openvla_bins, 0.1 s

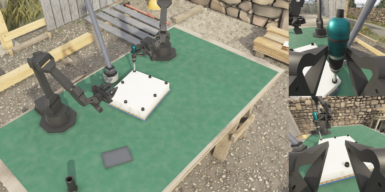R -170 -51 1661, 69 -41 60, 72 46 -51, 34. L -71 -273 1878, -91 39 -10, -35 -63 70, 31. Camera 1271, -1 -74 -67

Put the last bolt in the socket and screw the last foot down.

128 128 128 128 128 128 132 128 129 128 128 128 128 103
